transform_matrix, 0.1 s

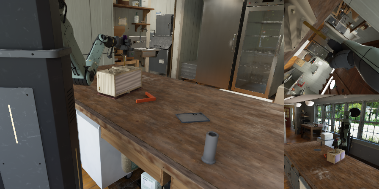R 774 -303 316, 9 -99 -5, 99 10 -5, 0, tips 44 76 123, 27 50 77, 6 48 77, -13 45 71. Base. Camera -622 -312 425, 95 -3 -32, -3 -100 2
matrix: -0.059 0.994 0.092 0.774 0.049 0.095 -0.994 -0.303 -0.997 -0.054 -0.054 0.316; gripper: 0.000; thumb: 0.044 0.076 0.123; index: 0.027 0.050 0.077; middle: 0.006 0.048 0.077; ring: -0.013 0.045 0.071
base: 0.000 0.000 0.000

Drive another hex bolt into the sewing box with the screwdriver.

matrix: -0.062 0.994 0.089 0.775 0.029 0.091 -0.995 -0.303 -0.998 -0.059 -0.035 0.319; thumb: 0.043 0.078 0.122; index: 0.028 0.057 0.072; middle: 0.006 0.051 0.075; ring: -0.014 0.046 0.069
